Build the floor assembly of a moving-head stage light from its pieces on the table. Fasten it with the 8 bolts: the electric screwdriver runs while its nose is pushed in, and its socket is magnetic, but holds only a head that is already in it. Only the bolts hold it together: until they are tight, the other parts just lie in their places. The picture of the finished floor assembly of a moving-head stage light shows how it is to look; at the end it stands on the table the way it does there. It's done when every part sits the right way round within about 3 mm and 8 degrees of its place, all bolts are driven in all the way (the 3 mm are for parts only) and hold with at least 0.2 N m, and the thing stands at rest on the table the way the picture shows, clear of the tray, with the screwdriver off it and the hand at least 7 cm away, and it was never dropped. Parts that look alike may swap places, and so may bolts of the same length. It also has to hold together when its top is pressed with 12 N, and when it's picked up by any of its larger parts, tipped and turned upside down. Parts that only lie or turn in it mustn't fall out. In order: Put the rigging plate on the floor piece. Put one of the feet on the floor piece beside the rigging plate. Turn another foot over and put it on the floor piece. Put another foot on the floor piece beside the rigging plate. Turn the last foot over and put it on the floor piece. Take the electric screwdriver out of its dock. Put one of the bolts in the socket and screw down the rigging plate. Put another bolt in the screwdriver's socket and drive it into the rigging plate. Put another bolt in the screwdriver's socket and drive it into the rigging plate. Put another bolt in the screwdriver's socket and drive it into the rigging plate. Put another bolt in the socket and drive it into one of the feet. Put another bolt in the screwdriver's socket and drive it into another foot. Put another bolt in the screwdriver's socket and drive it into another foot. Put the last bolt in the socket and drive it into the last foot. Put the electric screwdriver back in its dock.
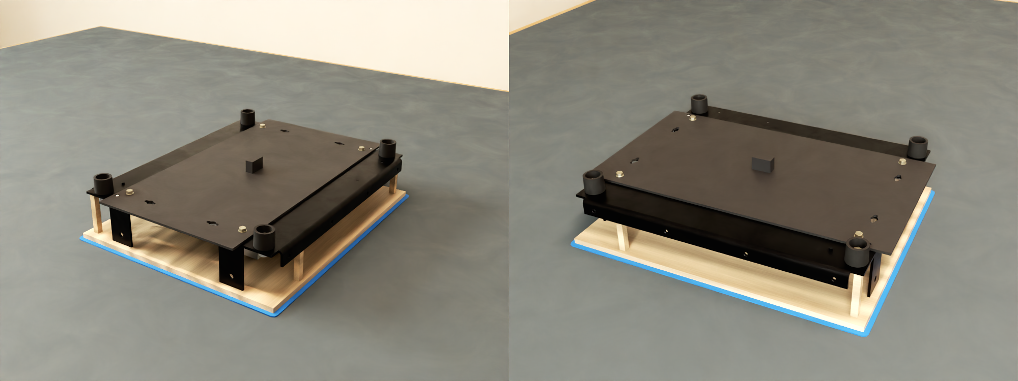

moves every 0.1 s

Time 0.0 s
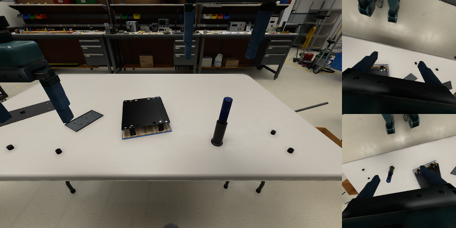C536 R524517316500600499400500501110e584497285 L438541298499600500400499500110e390489240 E500535

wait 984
R500499500 L500499500
R500494500e500494500 L500494500e500494500
R500486500e500485500 L500485500e500485500
R500478500e501478500 L500478500e500477500
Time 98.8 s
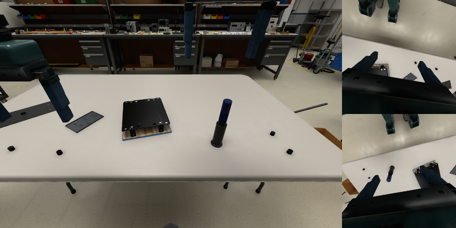C535 R524516321500600499400500500110e584495290 L438540302499600500400499500110e390487244 E500535

R500474500e501474500 L500475500e500473500
R500474500e501473501 L500474500e499473501
R500476500e501474501 L500475500e498474501
R500480500e502478502 L500481500e498477501
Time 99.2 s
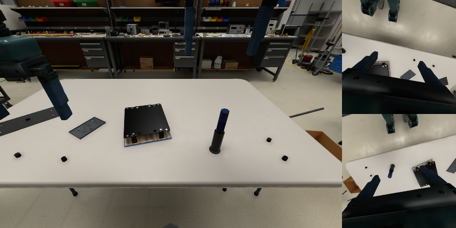C535 R524516325500600499400500500110e583496294 L437540307499600500400499500110e390488249 E500535

R500487500e502486503 L500488500e498484502
hold
hold
R500500500
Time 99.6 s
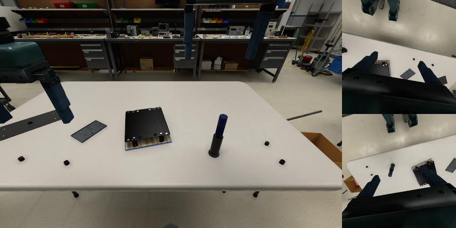C536 R524519323500600499400500500110e583498292 L437543303499600500400499499110e389490245 E500535

hold
hold
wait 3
L499500501
L498501503502501499500
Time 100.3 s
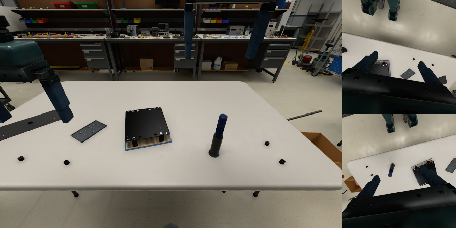C536 R524518323500600499400500500110e583498292 L437543304499600501400499499110e389490245 E500535

L496502505504503499500e496503495
L494502508506505498500
R500500500 L492502511509507498500e492506490
L490503513511509498500e492507487
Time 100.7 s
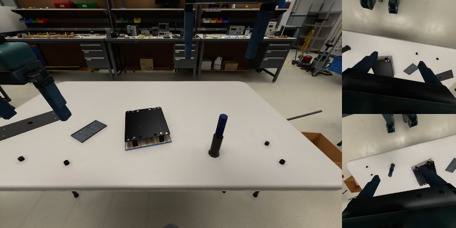C536 R523519323500600499400500500110e583498292 L434544308503599512400502508110e387492242 E500535

L489503516513510498500e490510486
L487501520516511498500e487514485
L484498525520512500500e486516484
L481493530524510501500e487517483
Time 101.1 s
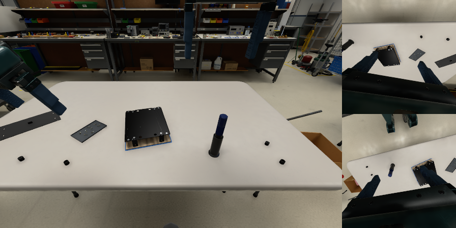C536 R524518323500600499400500500110e583498292 L427544317508593537403498526110e381498236 E500535

L478487534526508502500e488518483
L476481536528508504500e488519485
L476476536530509506500e488521486
L478472533532510508500e488524487
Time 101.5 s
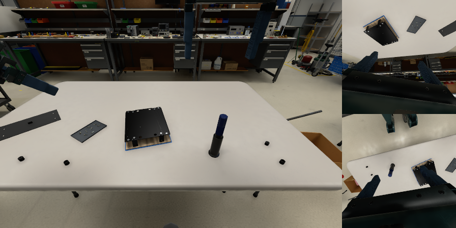C536 R524519323500600499400500500110e583498292 L417534333510569572408478534110e376507229 E500535

L482468530534511510500e488527488
L487466526534512512500e489528491
L493463521535513514500e489530495
L501462515535514517500
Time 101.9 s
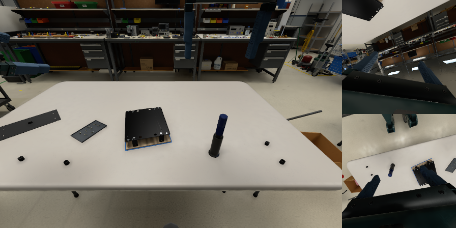C536 R523518323500600499400500500110e583498292 L412519344517527595423443530110e371519226 E500535

L510462508536515519500
L517463502536515519500
L521464496536514519500
L522467491534513519500
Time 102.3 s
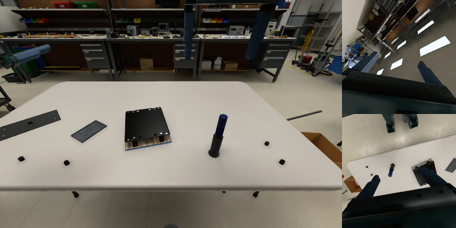C536 R524519323500600499400500500110e583498292 L421503344537483591450413505110e368531228 E500535

L524472486533513519500
L528481482531514520500
L534490479529516522500
L538501477527517524500
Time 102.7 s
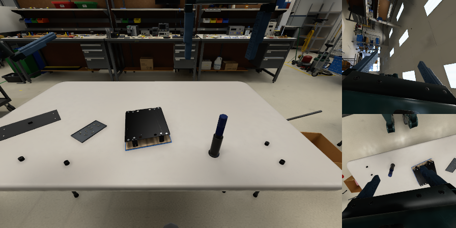C536 R524519323500600499400500500110e583498292 L434496335565463567478407471110e367539233 E500535

L541513475525518526500
L541524474523518528500e501510519
L539535474521518530500e502505518
Re499502499 L534544476519518532500e502502519
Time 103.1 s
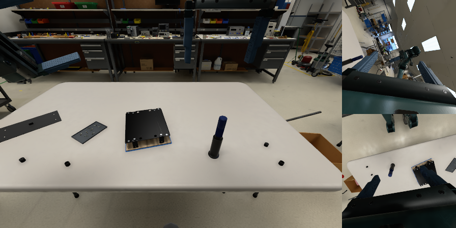C535 R522522324500600499400500501110e582500293 L451511326592480534503418443110e365546245 E500535

L527552480517518533500
L523560479518520540500e504494523
L515566482516520542500
L502562489511516537500e504491518
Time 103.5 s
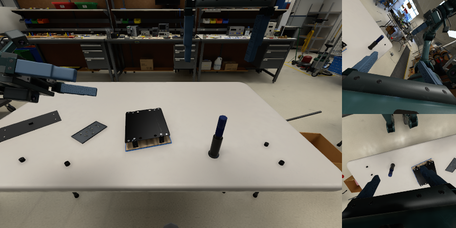C535 R522521324500600499400500501110e582500293 L458536319596527509524441423110e366545253 E500535

Re498504499 L491558495508514535500e504490516
L483552498507512534500
L475547501506510536500e505489514
L470539503505508534500
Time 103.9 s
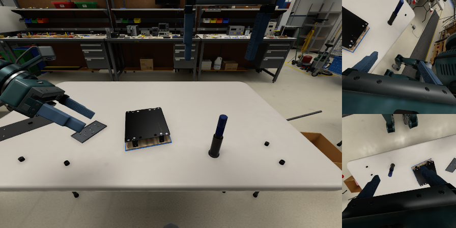C536 R524519323500600499400500500110e584499292 L451556316571570501536465413110e370539256 E500535

L466533504504507531500e505487510
L465526505502505529500
L465518505502503527500e504488508
L466512505501502524500
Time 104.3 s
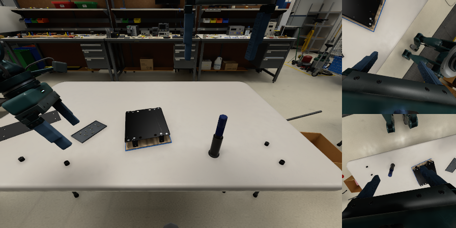C536 R523519323500600499400500500110e583499292 L435566318535594499540484410110e372534260 E500535

L468508505501501521500e504489505
L471505505500500519500
L475500503500500516500
L480499502500500513500e503493502
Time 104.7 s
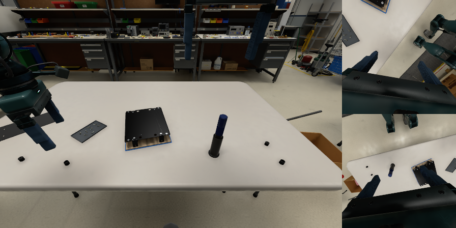C536 R524519323500600499400500500110e583499292 L422567320509600499543496410110e373530262 E500535

L484500502500500510500
L490499502500500507500
L495499501
hold
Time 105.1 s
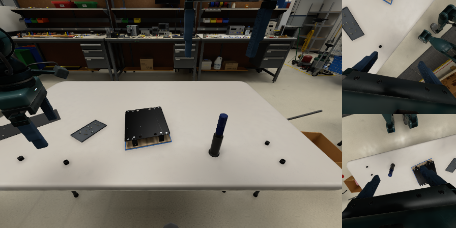C536 R524518323500600499400500500110e583498292 L418566320501600499543499410110e374527262 E500535

hold
hold
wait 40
B503503500
B509508500
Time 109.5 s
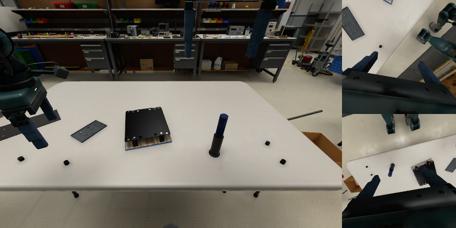C536 R523518323500600499400500500110e583498293 L418566320501600499543499410110e374527262 E500535

B514513500
L499501501500500500500 B519518500
B524522500
B527525500
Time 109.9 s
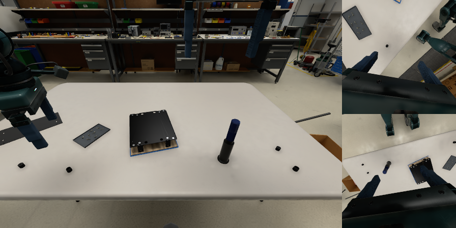C535 R523516323500600499400500501110e582496292 L418564321500600500542500409110e373526264 E500535

B531529501
B534531501
B536533500
B538535500
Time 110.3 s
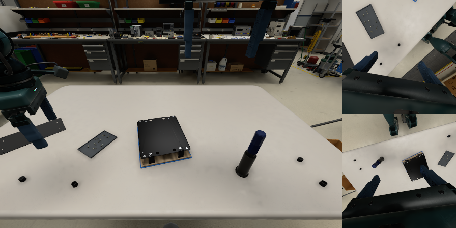C535 R525516329500600499400500500110e586497296 L419565327501600500542499409110e377526267 E500535

B539537500
B539536500
B538536500
B538535501
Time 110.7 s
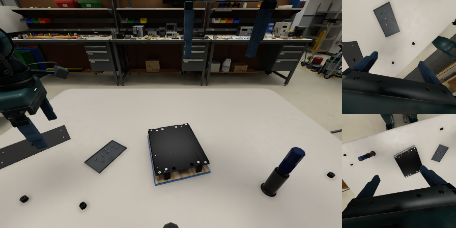C535 R522518323500600499400500501110e583498290 L417566322501600499542499409110e373527263 E500535

B536533501
B533530500
L500500500 B529527500
B526524500
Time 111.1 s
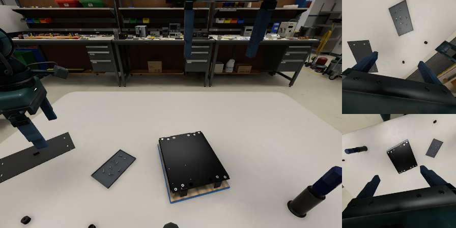C534 R523515325500600499400500500110e583495293 L417563323501600499543499410110e374525263 E500535

B522520500
B517516500
B512512500
B507507500
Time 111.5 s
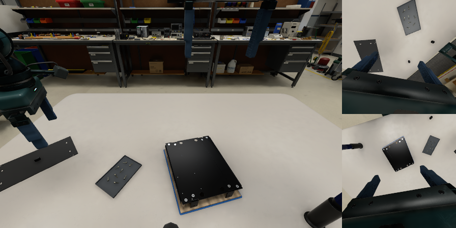C535 R521517325500600499400500499110e581498295 L416566322501600499543499410110e373527263 E500535

hold
hold
hold
hold
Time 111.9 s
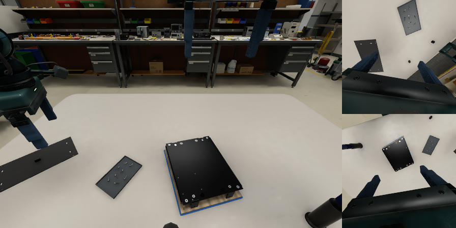C535 R522517325500600499400500499110e581498295 L417566322501600500543499410110e372527264 E500535

hold
hold
hold
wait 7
E507506
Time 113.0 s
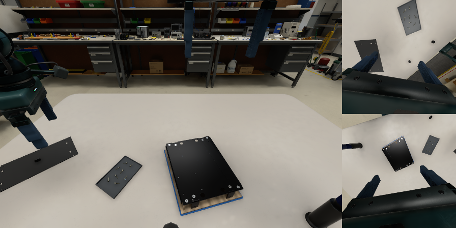C535 R522517325500600499400500499110e581498295 L417566322501600500543499410110e373527263 E500535

E523522
E539538
E541540
hold
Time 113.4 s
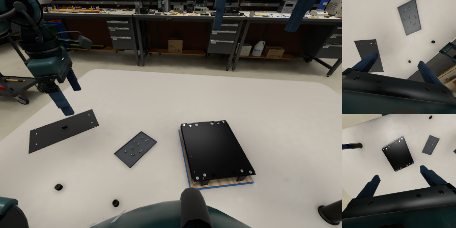C542 R536513321500600499401500513110e591493284 L431562333501600499530499405110e380523281 E508543

hold
hold
hold
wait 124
R502501499500501500460 L499500501500500500460
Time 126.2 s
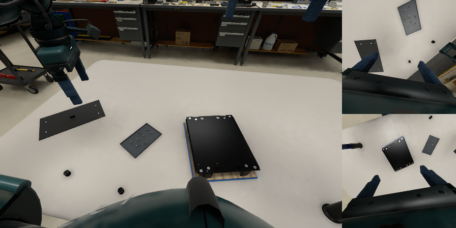C545 R538514317500600499402500518110e591495276 L434563334500600499526499403110e380524285 E510545

R508502495500505500460e509499493 L497500502500498500460
R517505491500510500460e517495483 L494502504500496500460
R528511488500516500460e525492471 L489505507500494500460
R536516486500521500460e529491463 L485508510500492500460
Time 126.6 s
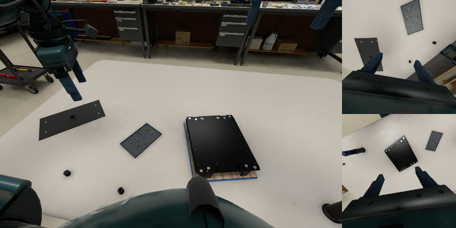C545 R545517313500600499405500533081e598493269 L431564336501600499531499405082e379525284 E510545

R539518486500526500460e530497464 L481512512500488500460
R539518487500529500460 L479516512500485500461
R539518488500530500500 L478518513500483501500
R540518490500530500500e526513474 L479518513500482501500
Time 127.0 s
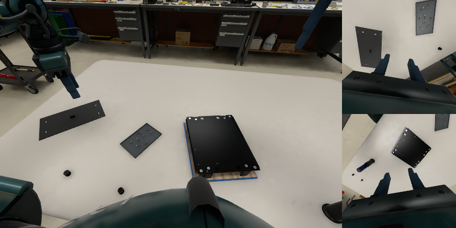C545 R562525308499600500427500569045e611495255 L422570341501600499551499414046e377527282 E510545

R540518491500531500500 L480518512500481500500
R539517491499531500500 L481517511501481500500
R539518491499531500500 L482517511501481500500
R538517492500531499500 L484516510500481500500
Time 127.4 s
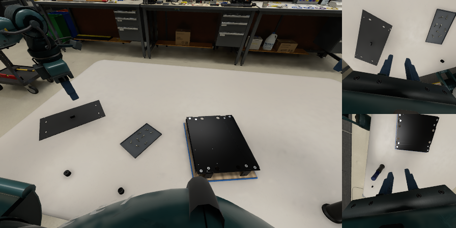C545 R580534304499600500468500595032e621502244 L414578346501600500573499432034e376530282 E510545

R535517493500530499500e514515479 L484515509500481500500
R533517493500530500500 L484514509500481501500
R533517493500531500500 L484514510500481501500
R532516493500531500500 L485514511501482500500
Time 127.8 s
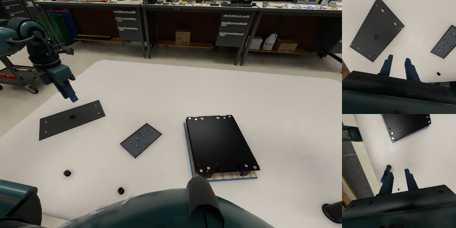C545 R595541301499600500514500599032e627510236 L407584351501600499590499456034e377532282 E510545

R531516493500531500500 L484515511501481500500
R530515492500530499500 L483515510500481500500
R530516491500531499500 L483514510500481500500
R529517490500531500500 L484514510500481500500
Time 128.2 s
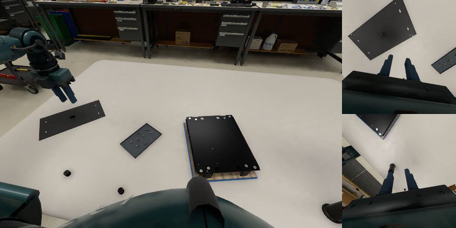C545 R608547298499600501553500585032e630518229 L400590355501600500598499481034e377533284 E510545

R528517489499531500500 L483517510500481501500e503500505
R527516489499531500500 L483518510500481501500
R527515489500531499500 L483518510500481500500
R527515488500530499500 L484518510501482500500
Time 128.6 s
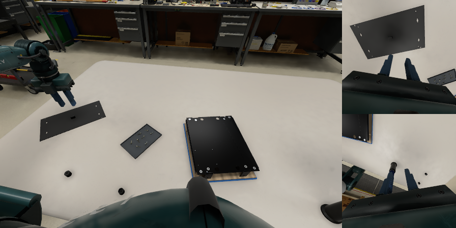C545 R625555296500600500589500545032e636526226 L394598363501600499599499515034e382533290 E510545

R526514488500530500500 L484519510501482500500
R524515488500530500500 L485521509500482500500
R523516487500531500500 L485522509500484500500
R523516486500531500500 L486521509501486501500
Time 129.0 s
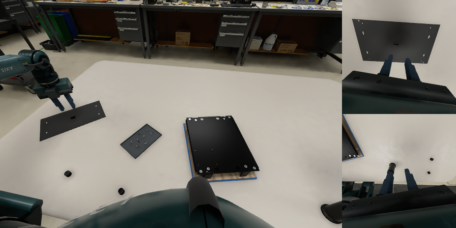C545 R636562290500600500600500500032e636534220 L387607367501600500592499540034e384536294 E510545

R523516485500531499500 L489518507501489501500
R522516485500530499500e498520488 L492515505500492500500
R521518484500531500500 L495511504500495500500e505503506
R521518483500531500500 L498506502500497500500
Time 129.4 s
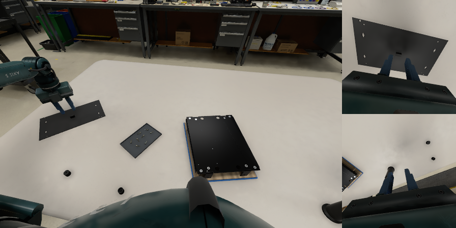C545 R643570279500600500588500453032e633543210 L381615367501600500586499552034e385540294 E510545

R522518481500531500500 L500501502
R522519480499531500500 L500502500
R522519481499530500500
R522522479500531500500e495508483
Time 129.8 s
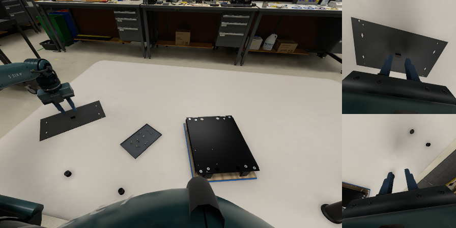C545 R655577274500600499558500418032e633548208 L383615370501600501585499553034e388539298 E510545

R522522478500531499500
R521521478500530499500
R522521479500530500500
R524524479500531500500
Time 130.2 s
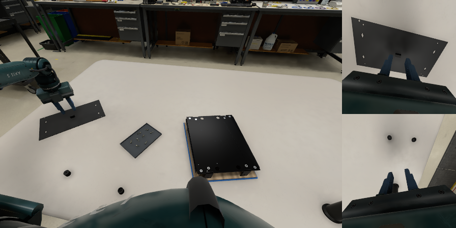C545 R662588260500600500513500401032e628552197 L381615367501600501585499553034e385540294 E510545

R525526478500530500500
R526529477500530500500
R526531478500530499500
R525534480499529499500e498506498
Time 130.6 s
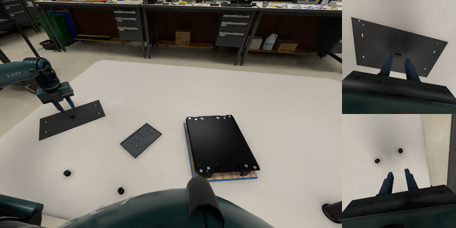C545 R673601250500600499466499406032e626554193 L381615367501600501585499553034e385541294 E510545

R522533484500526500500
R518530488500522500500
R511524493500515499500
R505516497500508499500
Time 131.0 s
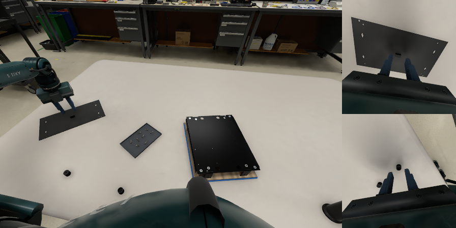C545 R681614244500600499437499422032e626555194 L381615367501600501585499553034e385540294 E510545

R502508499500504500500
hold
hold
hold
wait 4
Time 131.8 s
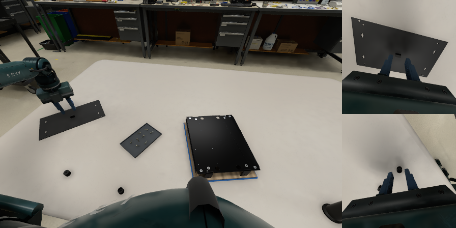C545 R681616244500600499435499424032e627555194 L381615367501600501585499553034e385540294 E510545

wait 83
L500500500500501500500
L500500500500506500500
L499500500500512500500
L499500500500519500500e500497500
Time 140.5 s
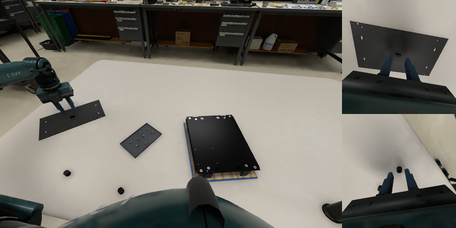C545 R681616244500600499435499424032e627555194 L381615367501600500588499547034e385541294 E510545

Re499504499 L500499500500525500500
L501499500500528500500
L500500499500529500500
L500499500500530500500e500497500
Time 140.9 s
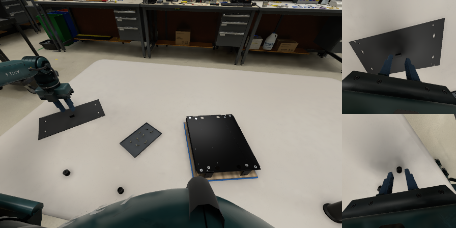C545 R681615244500600499435499424032e627555194 L381614367501600500599499510034e384540294 E510545

L500500500500530500500
L500500500500530500500
L500501499500530500500
L500500500500530500500
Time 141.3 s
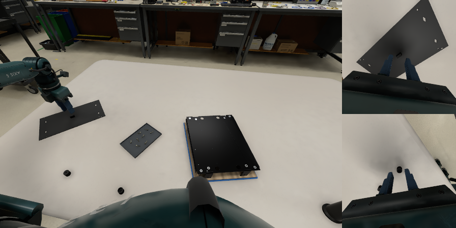C545 R681616244500600499435499424032e627555194 L381615367500600500594500465034e384541294 E510545

L500500501500530500500
L500499501500530500500
L500499500500530500500
L500500499500530500500
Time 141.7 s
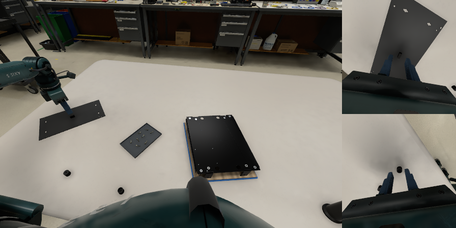C545 R681616244500600499435499424032e627555194 L381615367500600500564500423034e384541294 E510545

L500501499500530500500
L501501500500530500500
L501500500500530500500e500498501
L500500500500530500500
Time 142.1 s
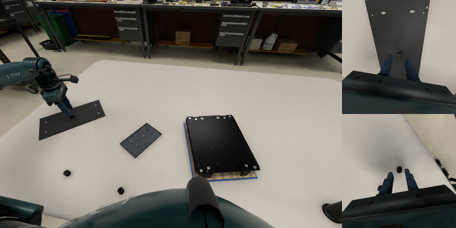C545 R681616244500600499435499424032e627555194 L381615366500600500523500403034e384541294 E510545

L500500500500531500500
L500500500500530500500
L500500500500530500500
L500500500500530500500
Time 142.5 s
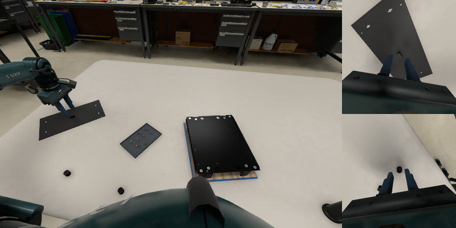C545 R681616244500600499435499424032e627555194 L381615367500600500476500403034e384541294 E510545

L500500499500530500500
L501500499500530500500
L501500499500529500500
L500500500500528500500
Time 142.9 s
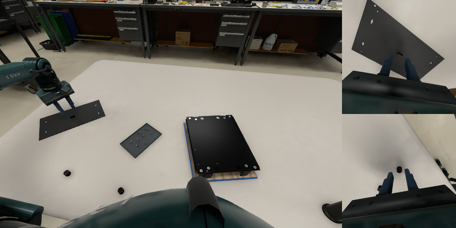C545 R681616244500600499435499424032e627555194 L381615366499600500436500424034e384542293 E510545

L499500500499526500500
L499500500499519500500
L500500500500512500500
hold
